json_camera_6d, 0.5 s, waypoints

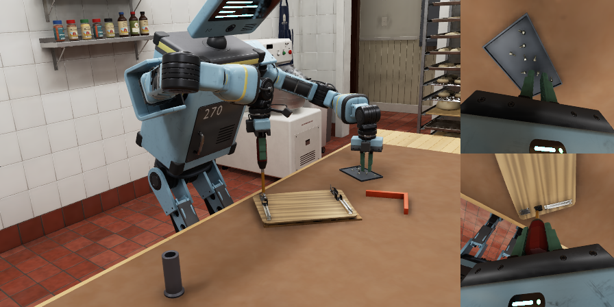R 101 2 1385, 7 95 29, 5 29 -96, 30. L 521 56 1670, 6 96 29, 91 6 -41, 14. Base. Camera 1352, -6 -96 -29
{"right": {"position": [0.101, 0.002, 1.385], "rotation": [0.996, -0.078, 0.031, 0.052, 0.287, -0.956], "gripper": 0.030}, "left": {"position": [0.521, 0.056, 1.670], "rotation": [0.408, -0.286, 0.867, 0.911, 0.062, -0.408], "gripper": 0.014}, "base": [0.000, 0.000, 0.000]}

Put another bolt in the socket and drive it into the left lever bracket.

{"right": {"position": [0.101, 0.001, 1.385], "rotation": [0.996, -0.078, 0.031, 0.052, 0.287, -0.956], "gripper": 0.000}, "left": {"position": [0.517, 0.051, 1.657], "rotation": [0.406, -0.286, 0.868, 0.912, 0.062, -0.406], "gripper": 0.009}, "base": [0.000, 0.000, 0.000]}
